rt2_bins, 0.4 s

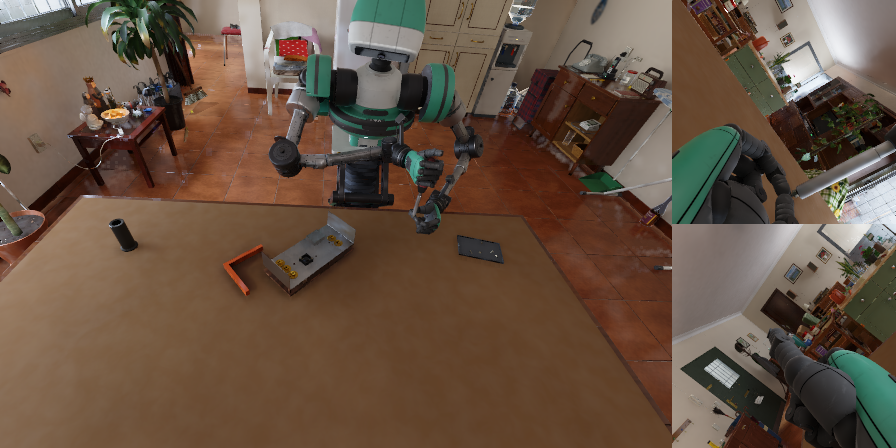R 467 168 1100, 38 92 10, 91 -39 13, 0, tips 66 94 80, 21 36 69, 5 32 58, -11 29 54, -27 36 68. L 454 105 905, 33 -93 15, -94 -33 3, 0, tips 18 -39 106, 20 -51 108, 7 -44 67, -10 -42 59, -22 -41 54. Base. Camera 1157 -175 1515, -74 5 -68, 1 100 7

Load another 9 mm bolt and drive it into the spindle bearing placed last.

0 128 128 128 128 128 128 255 128 128 128 128 128 128 128 128 128 128 128 128 128 128 128 128 128 130 128 128 131 255 128 128 128 128 128 128 128 128 127 128 128 128 128 128 127 128 128 128
